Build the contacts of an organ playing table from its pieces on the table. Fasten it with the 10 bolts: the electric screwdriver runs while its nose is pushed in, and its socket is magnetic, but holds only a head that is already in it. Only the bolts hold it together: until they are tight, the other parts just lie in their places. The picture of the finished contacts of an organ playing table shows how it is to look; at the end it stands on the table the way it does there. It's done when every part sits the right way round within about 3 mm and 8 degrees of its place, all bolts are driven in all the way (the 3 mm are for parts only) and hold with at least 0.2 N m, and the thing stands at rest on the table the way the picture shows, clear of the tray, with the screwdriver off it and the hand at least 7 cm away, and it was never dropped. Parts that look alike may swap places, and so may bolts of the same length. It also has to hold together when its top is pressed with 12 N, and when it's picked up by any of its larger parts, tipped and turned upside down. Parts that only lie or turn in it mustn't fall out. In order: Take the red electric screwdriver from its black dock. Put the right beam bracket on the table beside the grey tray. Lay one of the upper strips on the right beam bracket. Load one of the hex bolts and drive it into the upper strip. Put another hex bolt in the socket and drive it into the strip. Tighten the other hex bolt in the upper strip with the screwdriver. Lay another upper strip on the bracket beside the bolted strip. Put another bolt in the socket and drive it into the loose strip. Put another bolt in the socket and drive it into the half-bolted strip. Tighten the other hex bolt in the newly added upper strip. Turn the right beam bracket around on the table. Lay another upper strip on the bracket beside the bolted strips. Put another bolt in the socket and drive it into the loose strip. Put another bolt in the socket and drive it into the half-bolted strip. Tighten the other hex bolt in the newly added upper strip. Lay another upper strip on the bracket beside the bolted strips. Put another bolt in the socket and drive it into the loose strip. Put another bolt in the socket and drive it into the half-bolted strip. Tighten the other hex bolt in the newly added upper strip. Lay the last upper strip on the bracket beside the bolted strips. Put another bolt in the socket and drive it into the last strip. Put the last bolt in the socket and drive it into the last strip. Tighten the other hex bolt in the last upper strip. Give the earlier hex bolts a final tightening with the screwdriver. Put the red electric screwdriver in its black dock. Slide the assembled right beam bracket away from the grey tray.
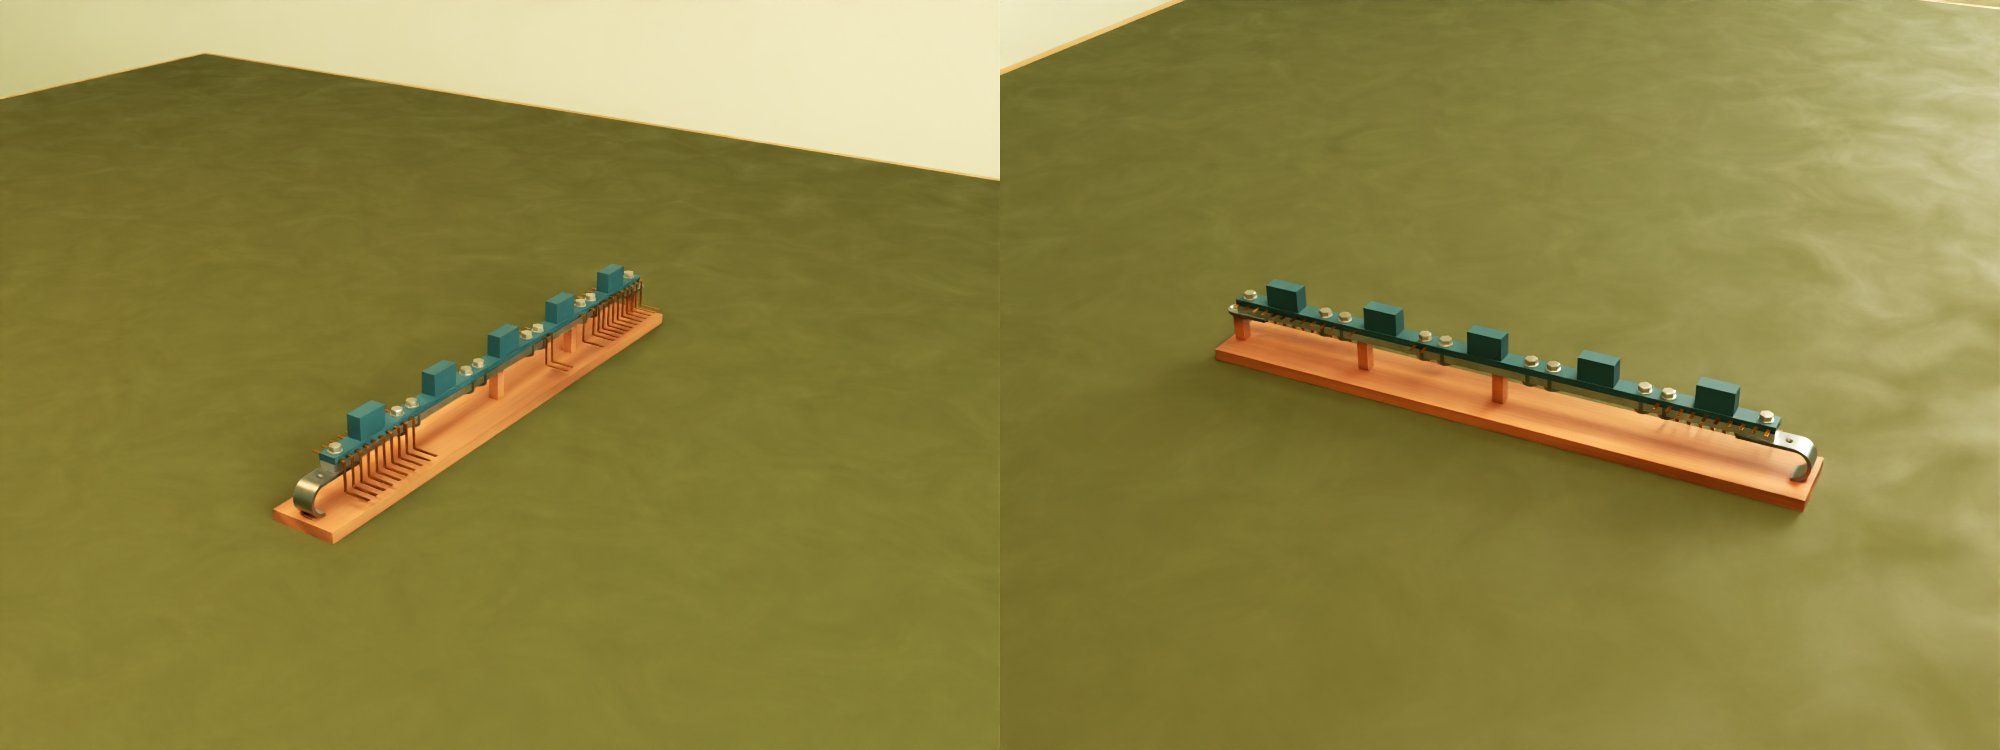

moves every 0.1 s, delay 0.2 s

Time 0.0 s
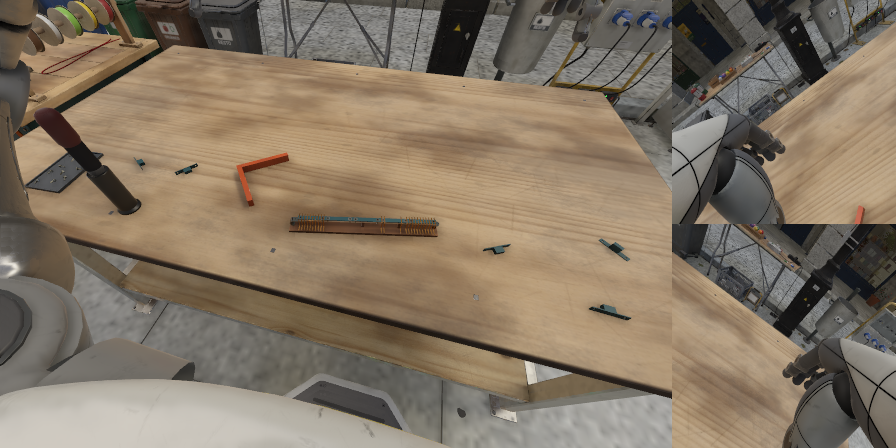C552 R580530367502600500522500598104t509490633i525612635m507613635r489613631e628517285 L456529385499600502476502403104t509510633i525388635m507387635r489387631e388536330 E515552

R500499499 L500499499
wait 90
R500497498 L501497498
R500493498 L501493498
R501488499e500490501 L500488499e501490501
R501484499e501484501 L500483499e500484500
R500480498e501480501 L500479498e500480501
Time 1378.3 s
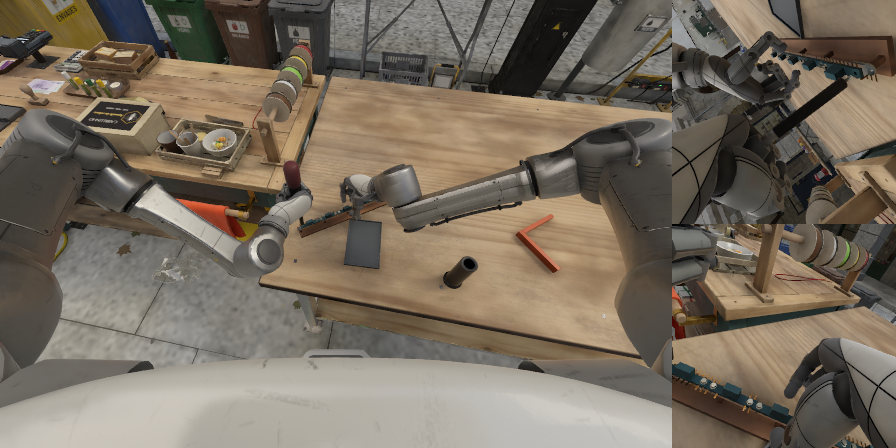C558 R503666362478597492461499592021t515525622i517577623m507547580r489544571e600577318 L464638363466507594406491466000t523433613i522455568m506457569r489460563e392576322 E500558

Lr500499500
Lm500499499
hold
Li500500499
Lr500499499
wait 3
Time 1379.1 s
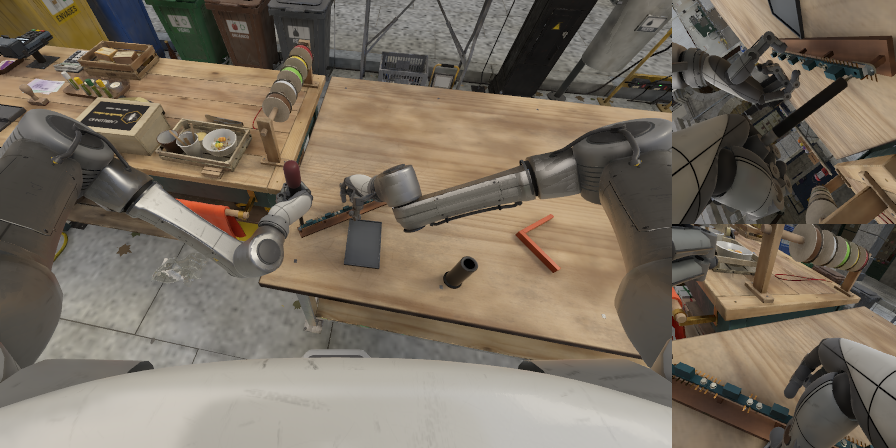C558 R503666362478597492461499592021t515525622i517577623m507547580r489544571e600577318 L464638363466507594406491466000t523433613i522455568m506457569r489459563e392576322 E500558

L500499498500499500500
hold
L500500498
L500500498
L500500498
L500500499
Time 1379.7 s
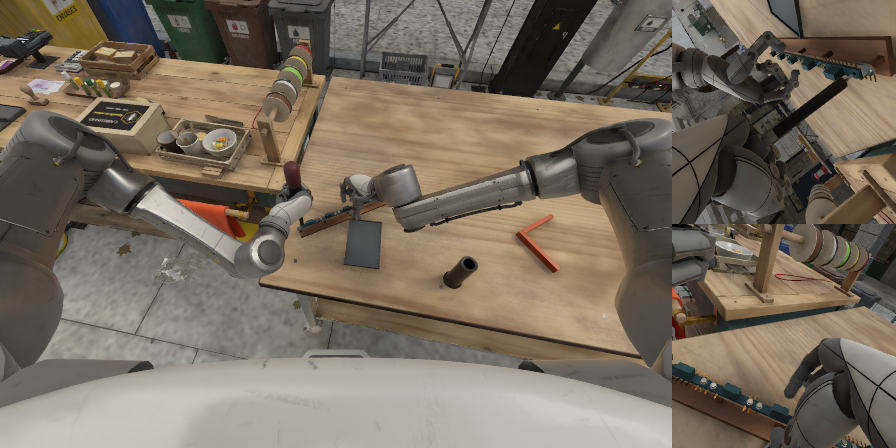C558 R503666362478597492461499592021t515525622i517577623m507547580r489544571e600577318 L463639362465506593407491466000t523433613i522455568m506457569r489459563e392577322 E500558

L500500499
L500500499m499498500
hold
hold
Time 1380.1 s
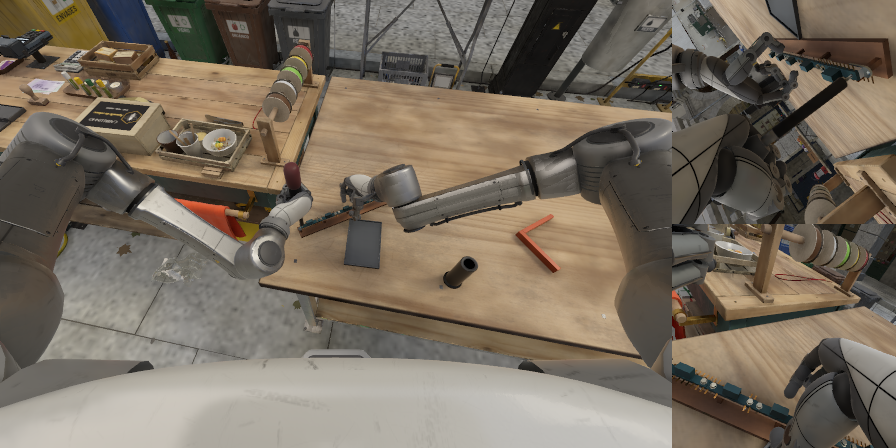C558 R503666362478597492461499592021t515525622i517577623m507547580r489544571e600577318 L463639362465506593407491466000t523433613i522455568m506457569r489459563e392577322 E500558

L500499499
hold
Lr500499498
hold
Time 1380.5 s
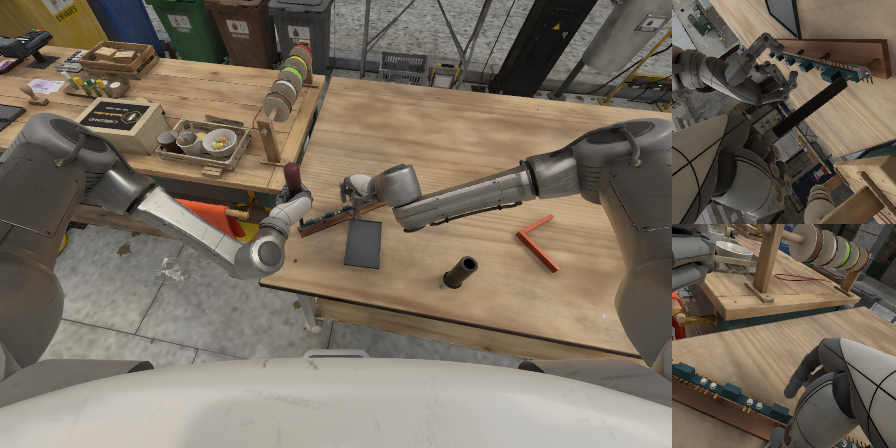C558 R503666362478597492461499592021t515525622i517577623m507547580r489544571e600577318 L463640362465506593407491466000t523433613i522455568m505456569r489459563e392578322 E500558

Lm500498499
Li499500500
Lm501499499
hold
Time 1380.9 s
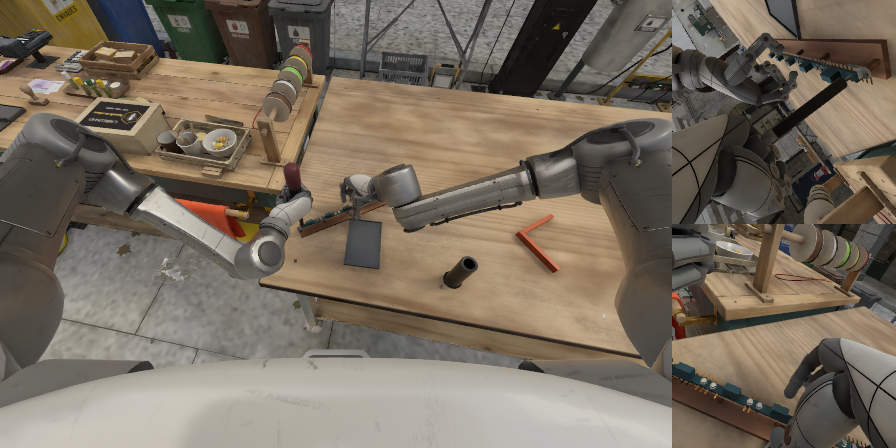C558 R503666362478597492461499592021t515525622i517577623m507547580r489544571e600577318 L463640362465506593407491466000t523433613i522455568m505456569r489459563e392578322 E500558

Lr500499499
hold
hold
hold
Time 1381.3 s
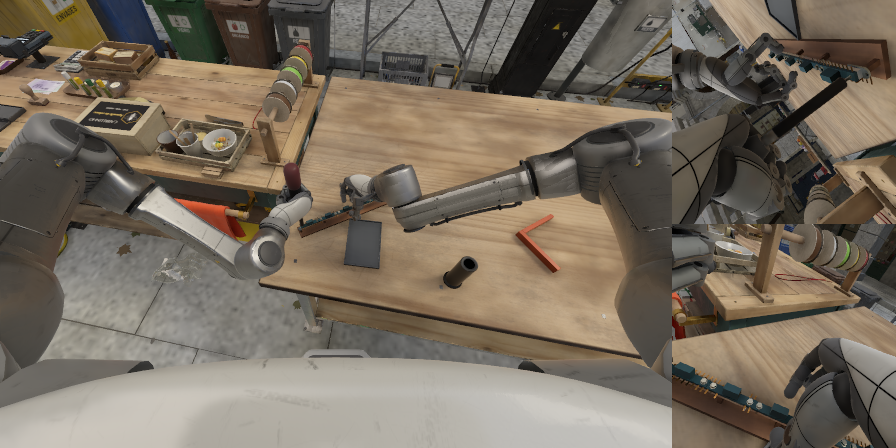C558 R503666362478597492461499592021t515525622i517577623m507547580r489544571e600577318 L463640362465506593407491466000t523433613i522455568m506457569r489459563e392578322 E500558

hold
Li500501500
hold
hold
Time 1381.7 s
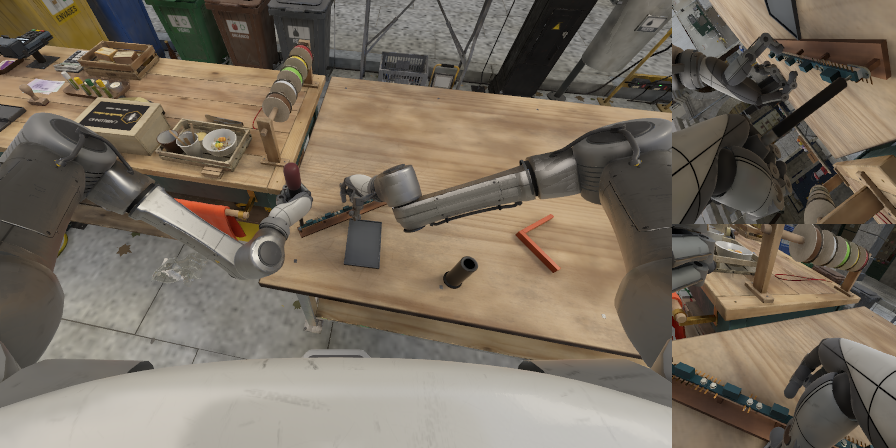C558 R503666362478597492461499592021t515525622i517577623m507547580r489544571e600577318 L463640362465506593407491466000t523433613i522455568m506457569r489459563e392578322 E500558

Lm499498499r500499500
hold
Li501500499
hold
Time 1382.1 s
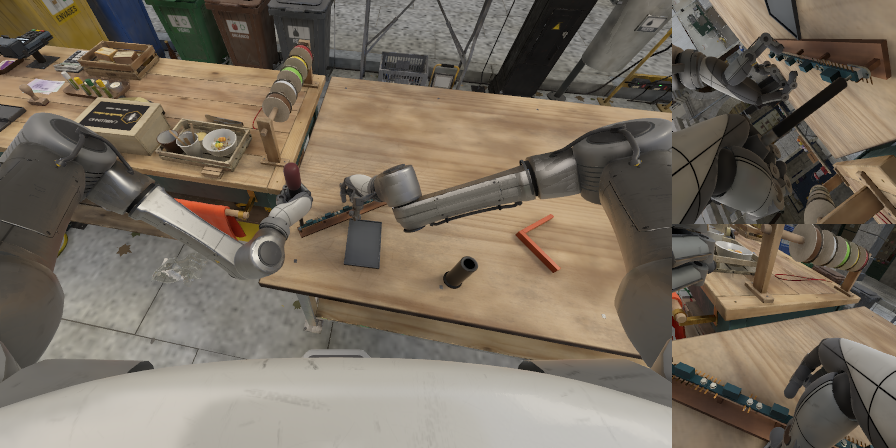C558 R503666362478597492461499592021t515525622i517577623m507547580r489544571e600577318 L463640362465506593407491466000t523433613i522455569m506457569r489459563e392578322 E500558

hold
hold
hold
Li499500500m500498500
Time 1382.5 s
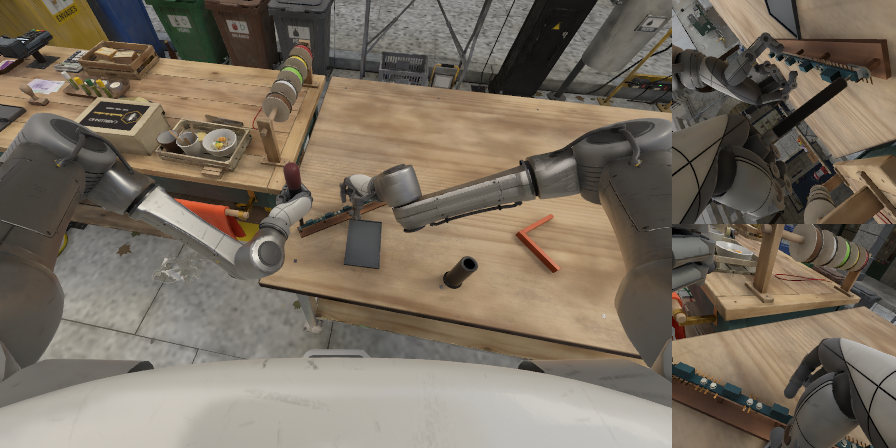C558 R503666362478597492461499592021t515525622i517577623m507547580r489544571e600577318 L463640362465506593407491466000t523433613i523455568m505456569r489459563e392578322 E500558

Lr500500499
hold
hold
hold
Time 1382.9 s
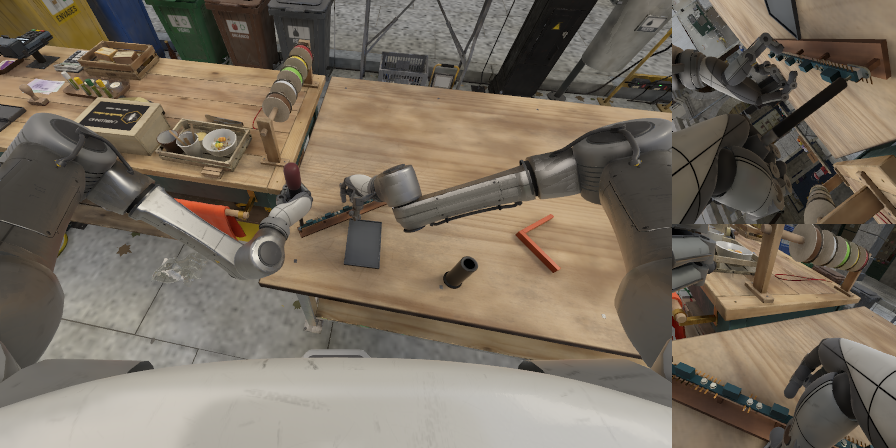C558 R503666362478597492461499592021t515525622i517577623m507547580r489544571e600577318 L463640362465506593407491466000t523433613i522455568m506456569r489459564e392578322 E500558

Li500501499
Lm501499499
hold
hold
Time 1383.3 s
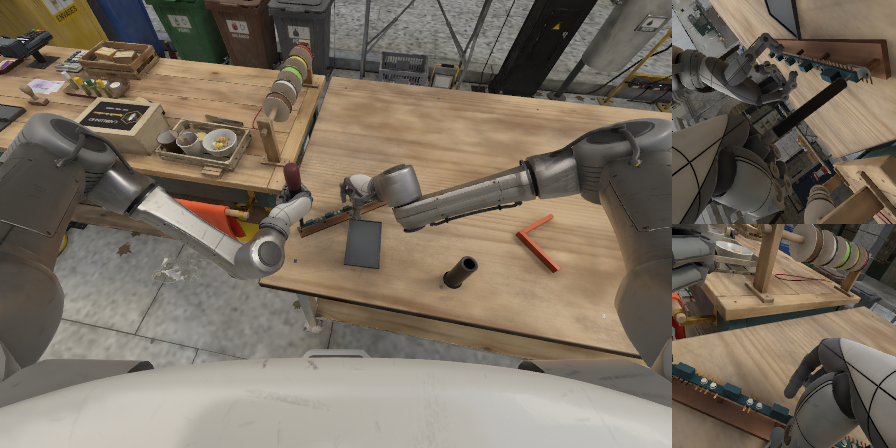C558 R503666362478597492461499592021t515525622i517577623m507547580r489544571e600577318 L463640362465506593407491466000t523433613i522455568m506456569r489460563e392578322 E500558

hold
hold
Lr499499499
Lm499499499
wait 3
Lm500498500
Lr500498499
Li499500500
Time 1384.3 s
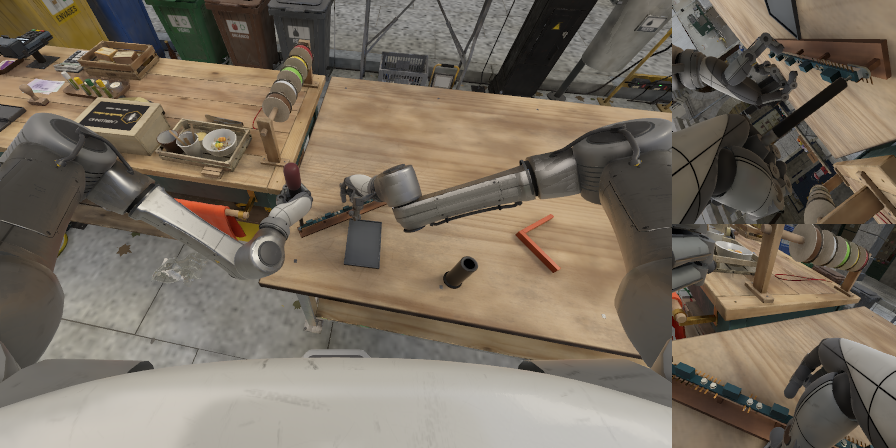C558 R503666362478597492461499592021t515525622i517577623m507547580r489544571e600577318 L463640362465506593407491466000t523433613i522455568m506457569r489460563e392578322 E500558

Lr501499499
L501500499
hold
L500500499
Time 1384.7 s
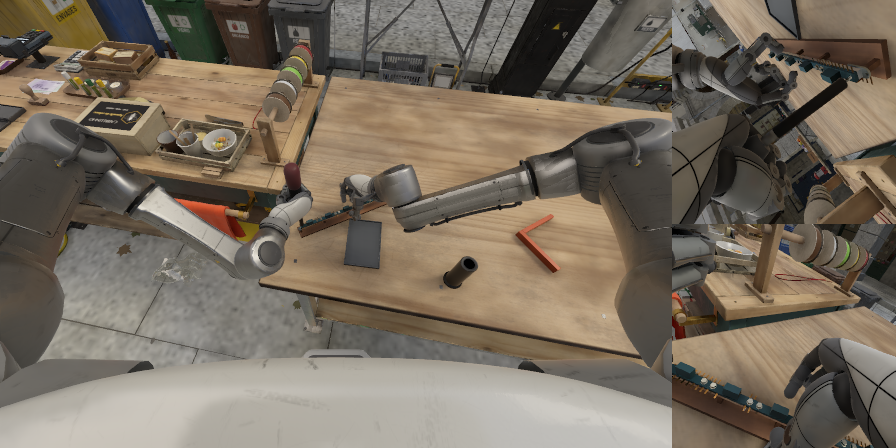C558 R503666362478597492461499592021t515525622i517577623m507547580r489544571e600577318 L463640362465506593407491466000t523433613i522455568m506456569r489459563e392578322 E500558

hold
L500500498
hold
L500500499
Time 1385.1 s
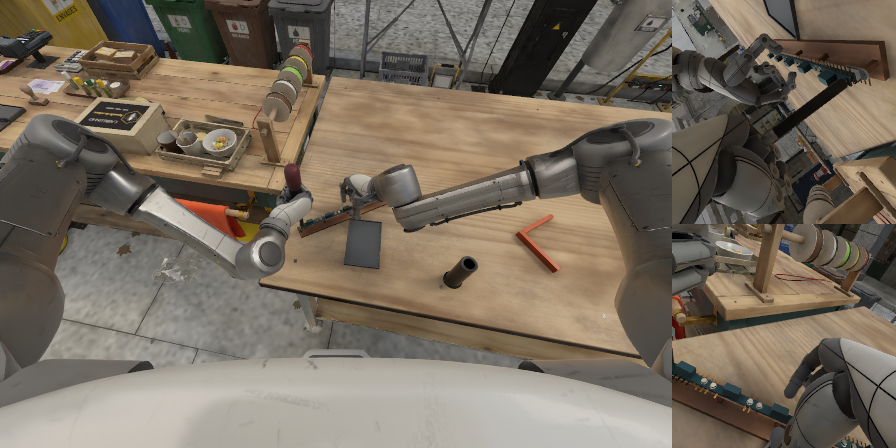C558 R503666362478597492461499592021t515525622i517577623m507547580r489544571e600577318 L463640363465506593407491466000t523433613i522455568m506457569r490459563e392578322 E500558

Li500501499
hold
L500500499r499499499
Li500500499
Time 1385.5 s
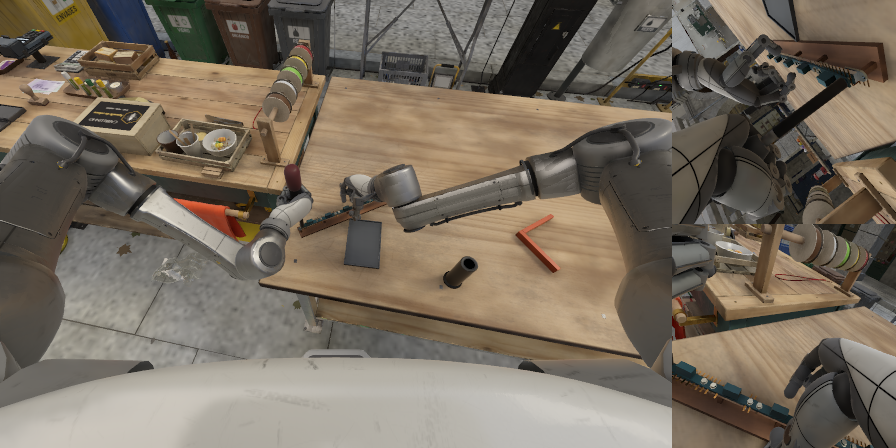C558 R503666362478597492461499592021t515525622i517577623m507547580r489544571e600577318 L463641362465506593407491466000t523433613i522455568m506457569r490459563e392578322 E500558

Lm500499499
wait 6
Lr501499499
hold
Lm500498499
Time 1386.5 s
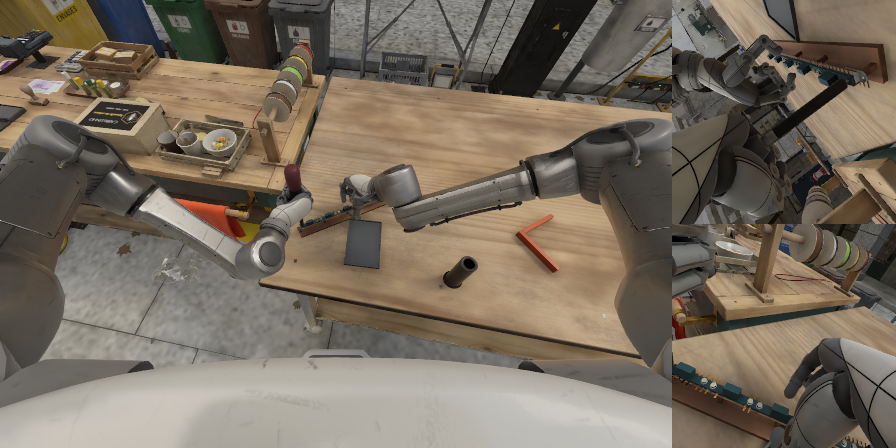C559 R504666364478597491460499592021t515525622i517577623m507547580r489544571e602577321 L465641364464507593407491465000t523433613i522455568m506457569r489459563e393578323 E500558

Li501500500
hold
hold
hold
hold
Li499500499r499499499
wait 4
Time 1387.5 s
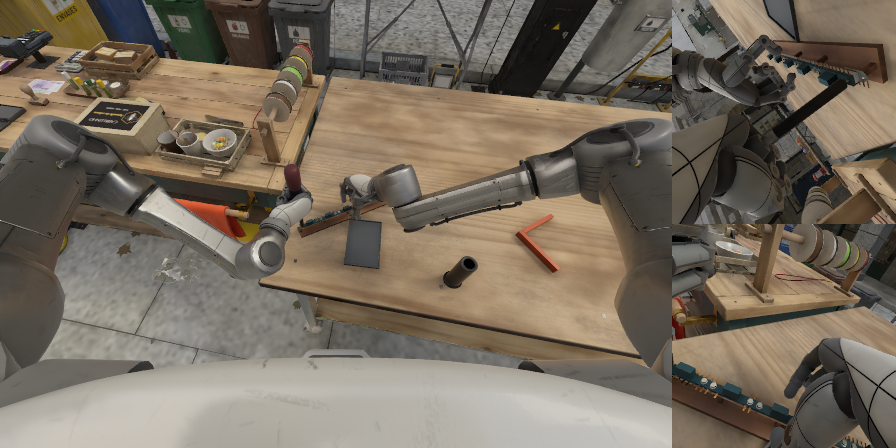C559 R504666364478597491460499592021t515525622i517577623m507547580r489544571e602577321 L465641364464507593407491465000t523433613i522455568m506457569r489459563e393578323 E500558

hold
Lm501498500
Lr500499500
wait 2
Li500501499
Lm499499499
hold
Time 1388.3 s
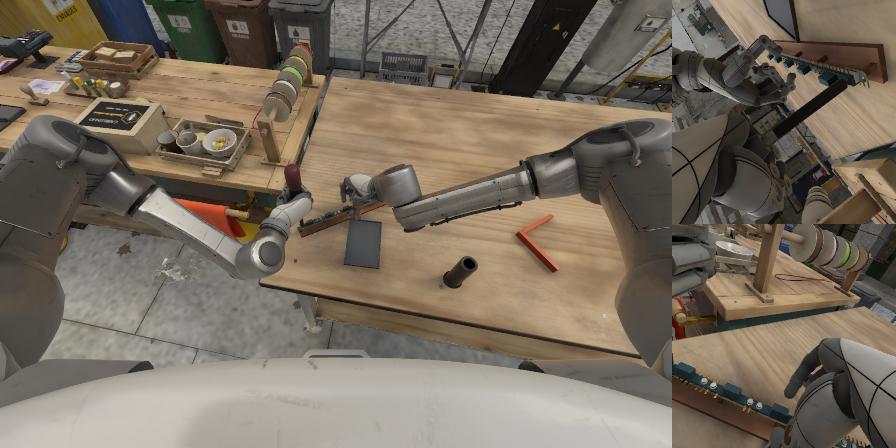C559 R504666364478597491460499592021t515525622i517577623m507547580r489544571e602577321 L465640364464507593407491465000t523433613i522455568m507456569r489459563e393578323 E500558

Lr501499499
hold
hold
hold
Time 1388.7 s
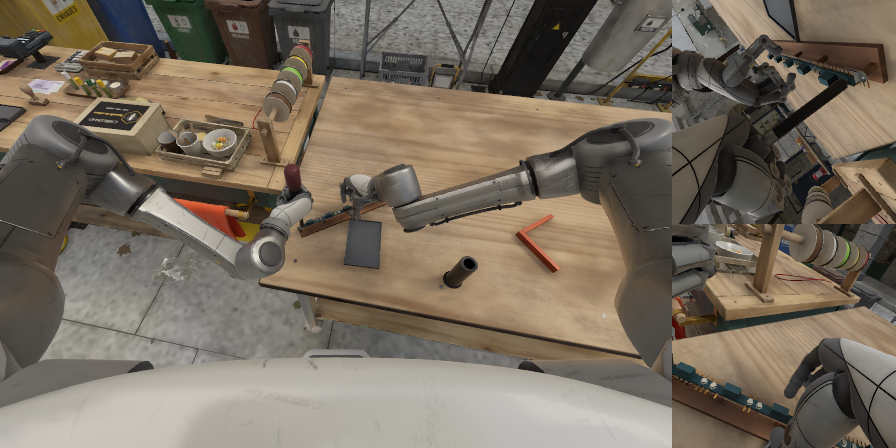C558 R503666362478597492461499592021t515525622i517577623m507547580r489544571e600577318 L463641363465507593407491466000t523433613i522455568m506457569r489459563e392578322 E500558

hold
hold
Lr499499499
hold
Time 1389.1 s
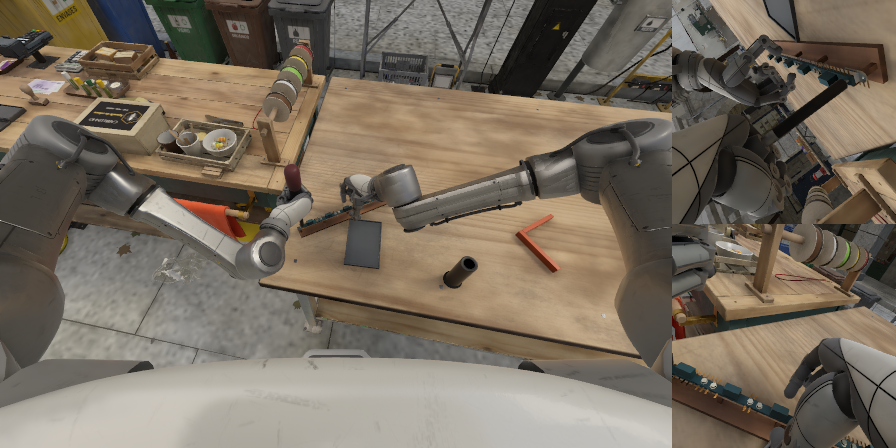C559 R504666364478597491460499592021t515525622i517577623m507547580r489544571e602577321 L465640364464507593407491465000t523433613i522455568m506457569r490459563e393578323 E500558

hold
hold
hold
hold
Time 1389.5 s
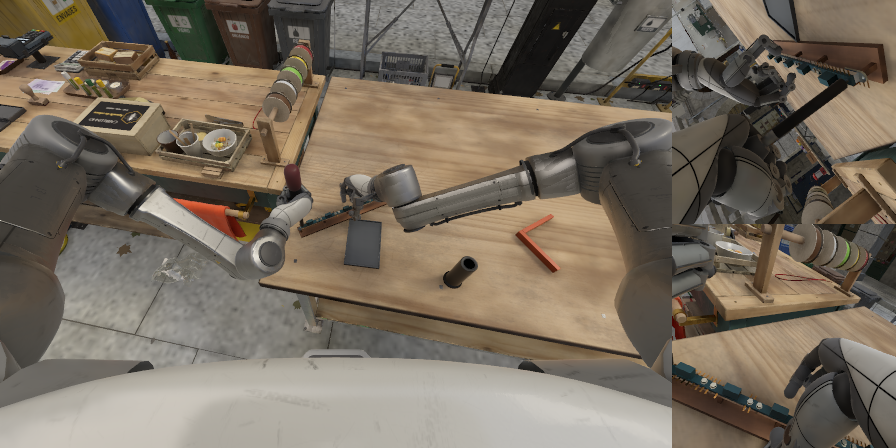C558 R503666362478597492461499592021t515525622i517577623m507547580r489544571e600577318 L463641363465507593406491466000t523433613i522455568m506457569r489459563e392578322 E500558

hold
hold
hold
hold
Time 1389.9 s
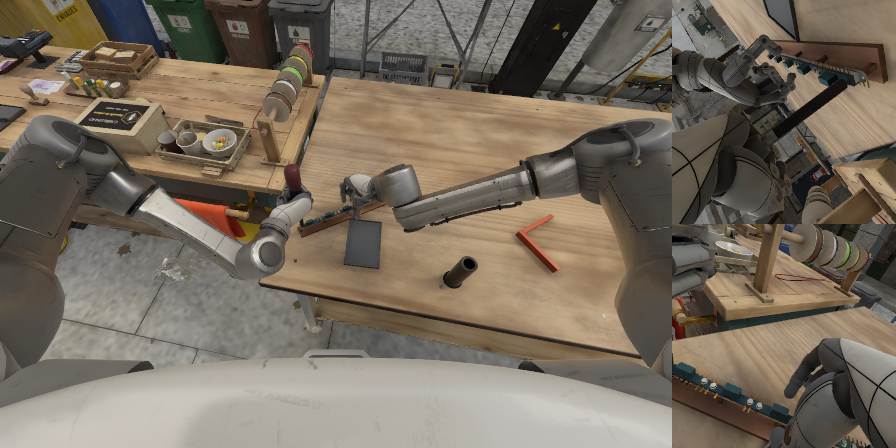C559 R504666364478597491460499592021t515525622i517577623m507547580r489544571e602577321 L465641364464507593407491465000t523433613i522455568m506457569r489459563e393578323 E500558

Lm501498500
L500500499
Lr501499499
L500501499
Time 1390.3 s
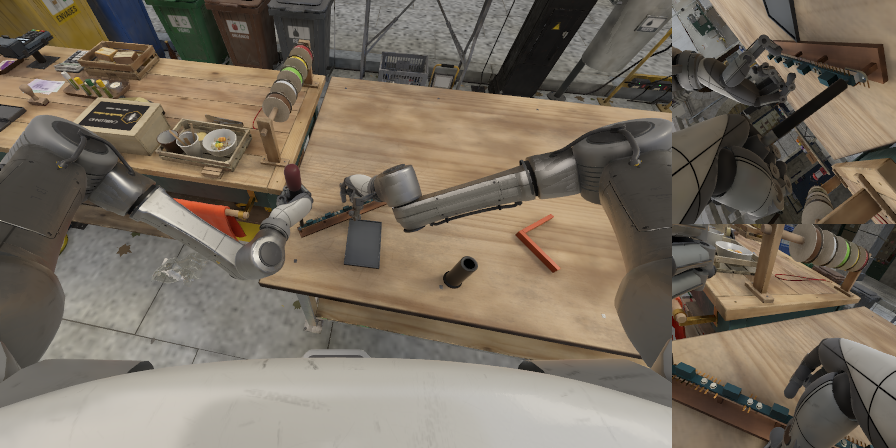C559 R504666364478597491460499592021t515525622i517577623m507547580r489544571e602577321 L465641364464507593407491465000t523433613i522455568m506457569r489459563e393578323 E500558

hold
L501501499
Lm499498499
L500501499i500500499
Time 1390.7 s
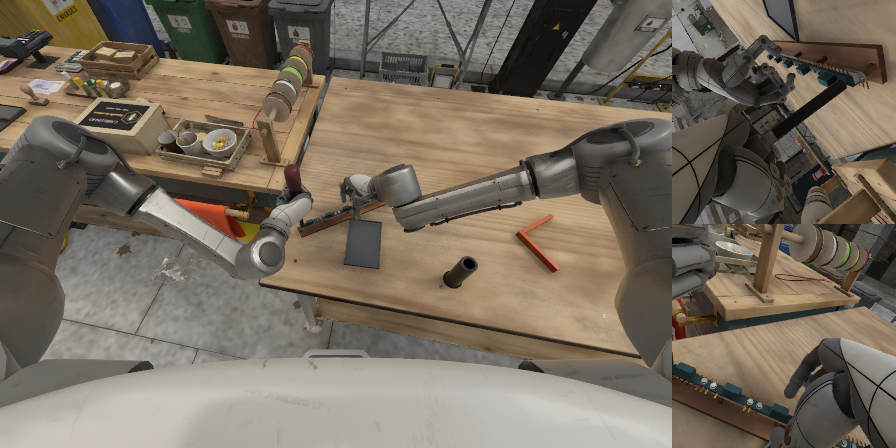C559 R504666364478597491460499592021t515525622i517577623m507547580r489544571e602577321 L465641364464507593407491465000t523433613i522455568m506456569r490459563e393578323 E500558

Lr499499499
L500501499
L500501499
hold
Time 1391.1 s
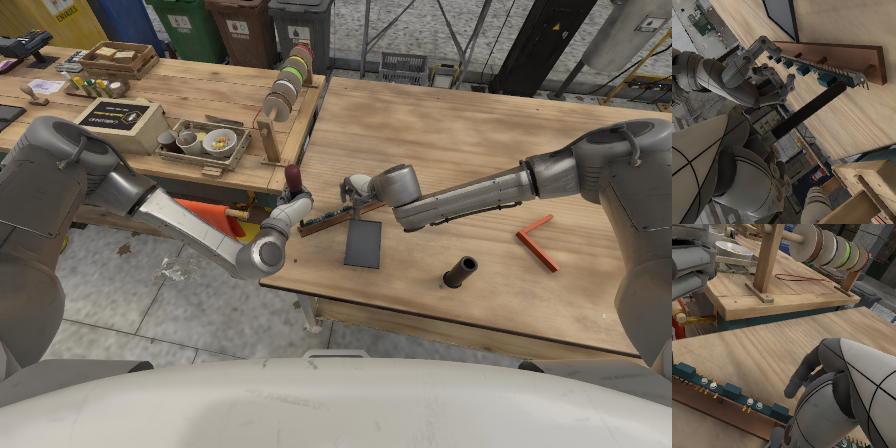C559 R504666364478597491460499592021t515525622i517577623m507547580r489544571e602577321 L465641364464507593407491465000t523433613i522455568m506456569r490459563e394578323 E500558

L500501499
hold
L500502499
hold
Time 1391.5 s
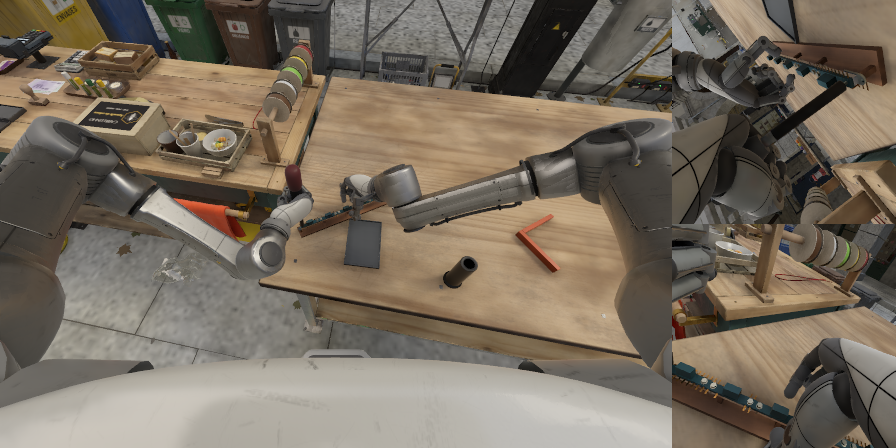C559 R504666364478597491460499592021t515525622i517577623m507547580r489544571e602577321 L465641364464507593407491465000t523433613i522455568m506456569r489459563e394578323 E500558

Lm501499499
hold
L499501499i500499500r501499499
hold
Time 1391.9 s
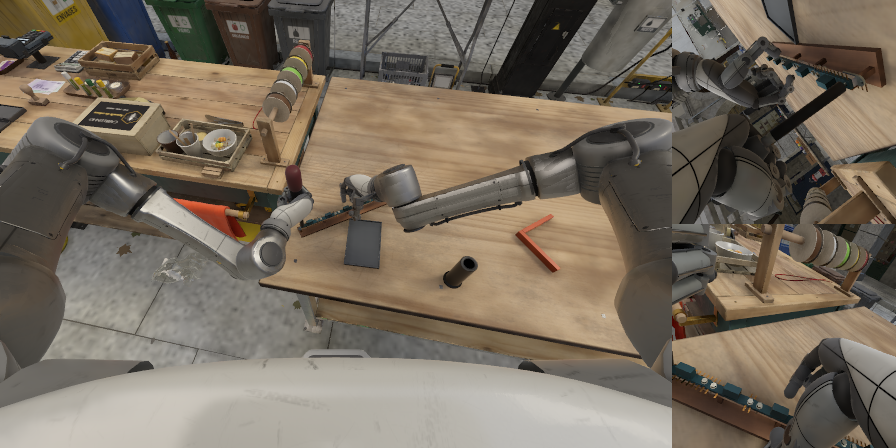C559 R504666364478597491460499592021t515525622i517577623m507547580r489544571e602577321 L465642364464508593407491465000t523433613i522455568m506457569r489459563e394579323 E500558

hold
hold
Lm500498500
L500501500
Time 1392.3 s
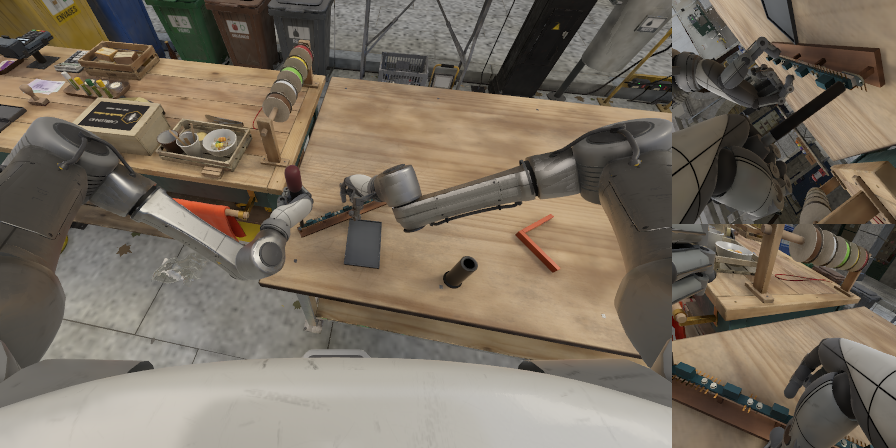C559 R504666364478597491460499592021t515525622i517577623m507547580r489544571e602577321 L465642364464508593407491465000t523433613i522455568m506457569r490459563e394579323 E500558

hold
L500501499
L500502499r499500500
Lm499499500
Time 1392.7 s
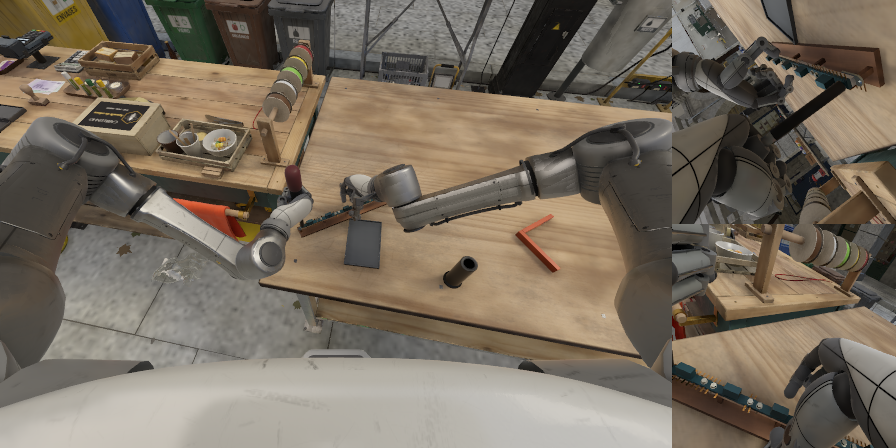C559 R504666364478597491460499592021t515525622i517577623m507547580r489544571e602577321 L465642364464508593407491465000t523433613i522455568m506457569r490459563e394579323 E500558

L500502499i500500499
hold
L500502499m500498499
hold
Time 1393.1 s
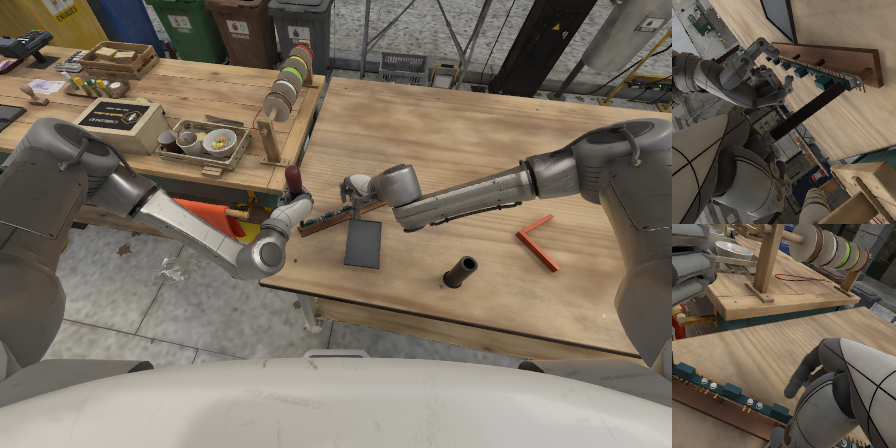C559 R504666364478597491460499592021t515525622i517577623m507547580r489544571e602577321 L465642364464508593407491465000t523433613i522455568m505457569r489460563e394579323 E500558

hold
hold
Lr501499499
hold
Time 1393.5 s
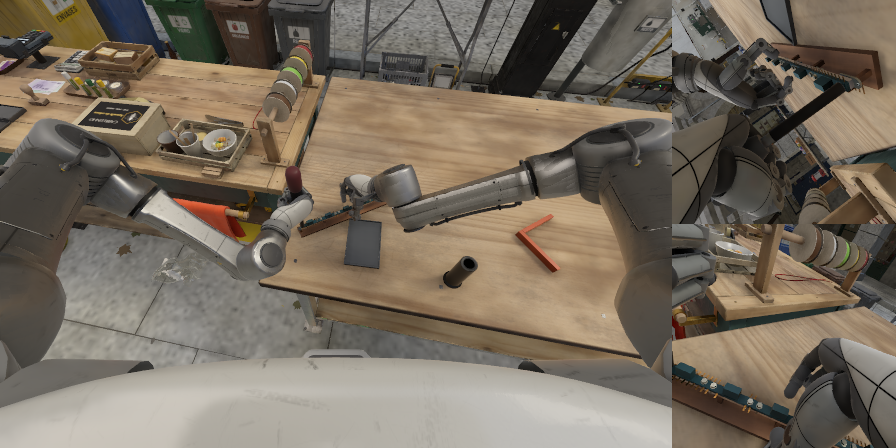C559 R504666364478597491460499592021t515525622i517577623m507547580r489544571e602577321 L465642364464508593407491465000t523433613i522455568m505457569r489460563e394579323 E500558

hold
Lm501498499
hold
L500501500
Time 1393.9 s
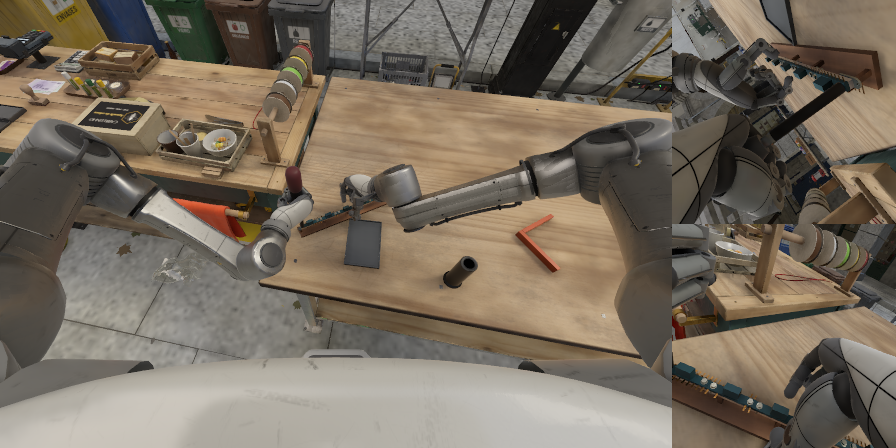C559 R504666364478597491460499592021t515525622i517577623m507547580r489544571e602577321 L465643364464508593407491465000t523433613i522455568m505457569r490460563e394579323 E500558

Li500499499r500498498
hold
Lr499497498
hold
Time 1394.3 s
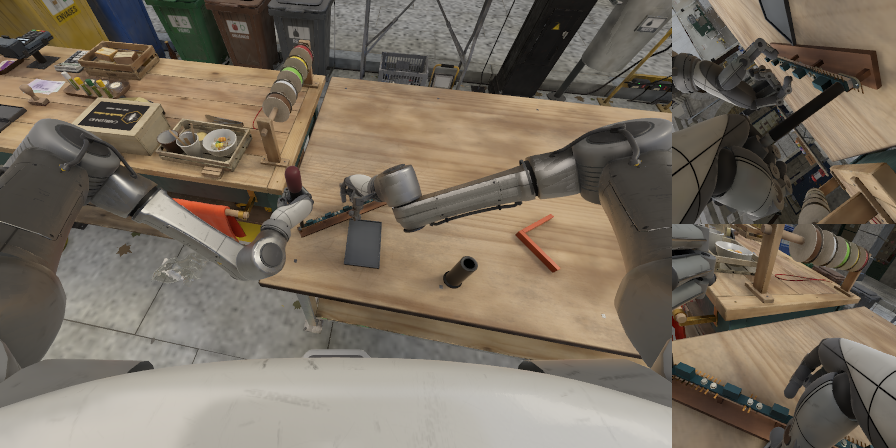C559 R504666364478597491460499592021t515525622i517577623m507547580r489544571e602577321 L465643364464508593407491465000t523433613i522456569m506457569r490460564e394579323 E500558

hold
Li500498499
hold
Lm500497498
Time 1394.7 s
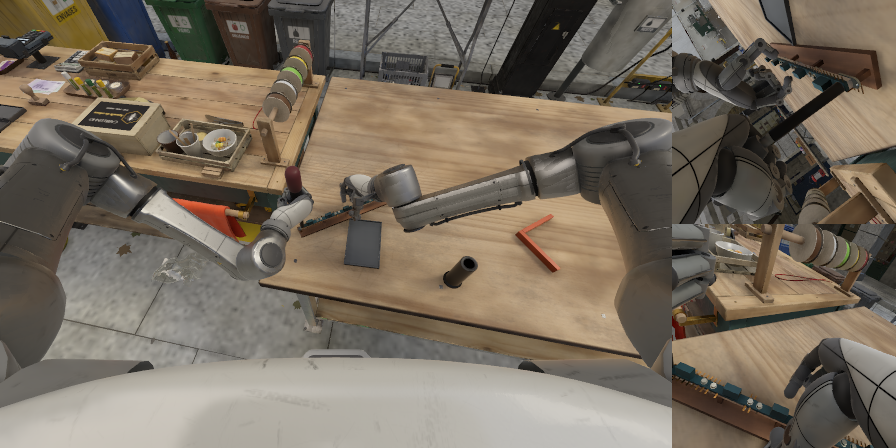C559 R504666364478597491460499592021t515525622i517577623m507547580r489544571e602577321 L465643364465508593407491465000t523433613i522456569m506457569r489460564e394579323 E500558

hold
Li500498498r500497497
L500500499m500496498
L500499499
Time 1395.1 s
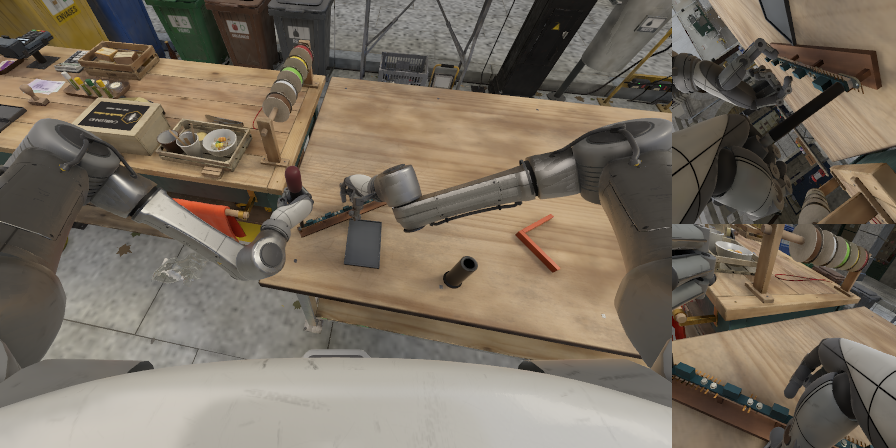C559 R504666364478597491460499592021t515525622i517577623m507547580r489544571e602577321 L465643364465508593407491465000t523433613i522455569m506457569r489460564e394579323 E500558

L500498499r500496497e504499502
L500498499
R500499499 L500498500
L500498500
